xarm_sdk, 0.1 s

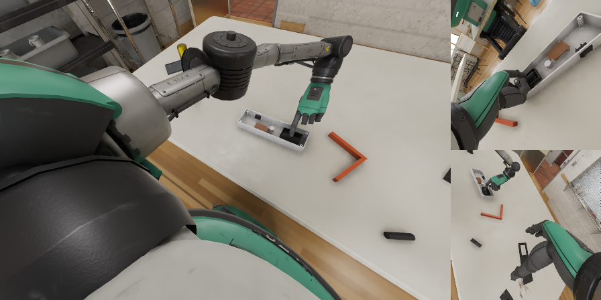R 404 -408 317, 0 0 -100, 76 65 0, 96, tips 15 -12 123, 21 102 125, 4 106 125, -13 106 121, -28 104 102. L 541 47 46, 7 -17 -98, 100 6 6, 0, tips 32 -78 94, 29 -110 122, 5 -40 64, -10 -38 59, -22 -37 54. Base. Head 35 54. Camera 122 42 492, 35 34 -87, 57 -82 -9
right.set_servo_cartesian([404.5, -408.4, 316.5, 179.9, -0.3, 130.5])
right.set_gripper_position(850)
right.move_thumb(15.0, -12.2, 123.0)
right.move_index(20.8, 102.0, 125.4)
right.move_middle(4.3, 106.5, 124.9)
right.move_ring(-12.9, 106.4, 121.5)
right.move_little(-27.7, 104.5, 102.1)
left.set_servo_cartesian([541.3, 46.9, 46.1, 176.3, 10.1, 92.5])
left.set_gripper_position(0)
left.move_thumb(32.3, -78.0, 94.2)
left.move_index(28.9, -109.9, 121.5)
left.move_middle(5.3, -40.4, 63.7)
left.move_ring(-9.9, -37.9, 58.5)
left.move_little(-22.3, -37.3, 54.4)
base.move(0.0, 0.0, 0.0)
head.move(35.3, 54.0)

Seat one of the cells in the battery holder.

right.set_servo_cartesian([404.4, -408.3, 316.6, 179.9, -0.3, 130.5])
right.move_thumb(14.9, -12.4, 123.3)
right.move_index(21.4, 105.1, 124.6)
right.move_middle(4.3, 106.7, 124.9)
right.move_ring(-12.9, 106.5, 121.4)
right.move_little(-27.6, 104.7, 102.1)
left.set_servo_cartesian([541.2, 47.2, 47.2, 176.3, 10.1, 92.5])
left.move_thumb(32.3, -78.1, 94.2)
left.move_index(28.7, -110.3, 120.7)
left.move_middle(5.1, -40.6, 63.7)
left.move_ring(-9.9, -37.3, 59.2)
left.move_little(-22.2, -37.2, 54.4)
head.move(35.2, 54.0)
